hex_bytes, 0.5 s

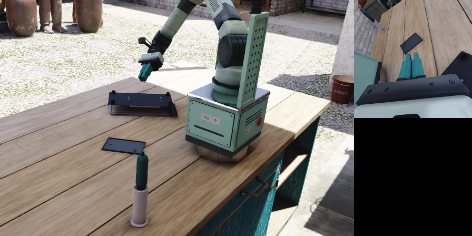R -98 520 1571, -29 51 -81, -82 30 48, 6. Camera 1478, 3 40 91, 100 -8 0

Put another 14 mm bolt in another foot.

5F28BB51B58FBC07F2FF8
